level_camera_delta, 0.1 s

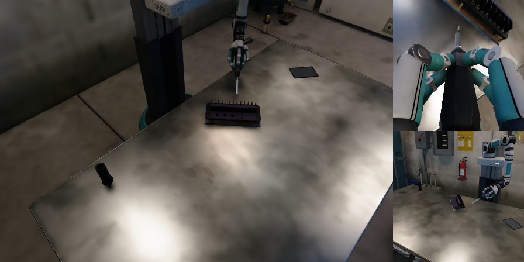R 219 872 1203, -7 53 -85, -94 26 24, 26, tips 0 -20 144, 21 -7 145, 12 17 145, -13 17 145, -21 -7 145. Base. Camera 973, -1 76 65, 100 1 0

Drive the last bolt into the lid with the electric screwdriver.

R493499490500500500485t500525482i461510467m474471471r529472468l539507469 B500500500
